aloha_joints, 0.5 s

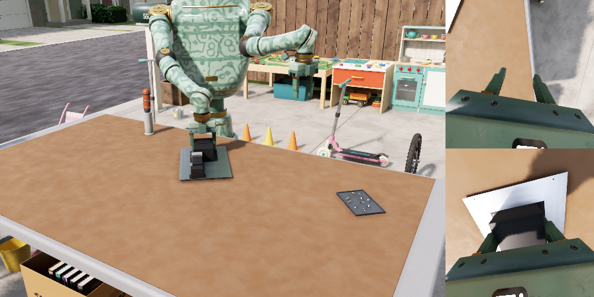R joints 65 -6 -94 35 95 -78 61, 517 -16 33, 0 0 -100, -12 99 0, 77. L joints 72 -16 62 75 -16 -130 34, 540 377 263, 1 0 -100, -60 80 -1, 56. Torso joints 398. Base. Camera 2100 152 662, -93 -5 -37, -4 100 -3
[1.265, -0.287, 1.085, 1.307, -0.277, -2.274, 0.595, 0.51, 1.138, -0.099, -1.644, 0.614, 1.656, -1.359, 1.059, 0.70, 0.398, 0.000, 0.000, 0.000]

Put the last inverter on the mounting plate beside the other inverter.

[1.265, -0.287, 1.085, 1.308, -0.277, -2.275, 0.595, 0.51, 1.139, -0.102, -1.654, 0.620, 1.645, -1.363, 1.088, 0.83, 0.398, 0.000, 0.000, 0.000]
